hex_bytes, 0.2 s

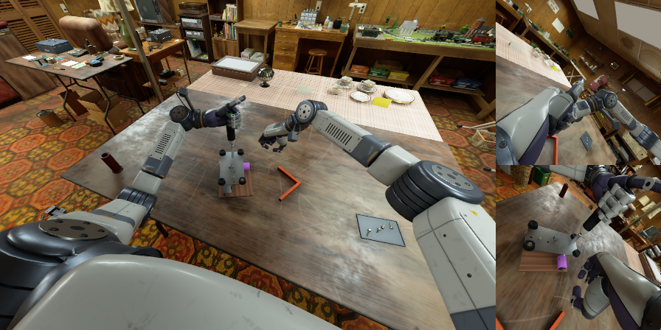R 92 483 492, 0 100 1, -88 0 47, 7, tips 18 32 106, 18 63 108, 6 44 74, -10 41 66, -21 39 60. L -12 343 484, 80 5 -60, -60 5 -80, 0, tips 65 -95 79, 22 -35 62, 5 -31 64, -11 -30 63, -28 -41 73. Base. Head 22 49. Camera 653, 0 76 65, 100 0 0

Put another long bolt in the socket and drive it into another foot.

81261380D80E80A84FEF4800800800800800800800800800800800800800800800800800800800800800FFF800800800800800800800800800800800800800800800800800800800800
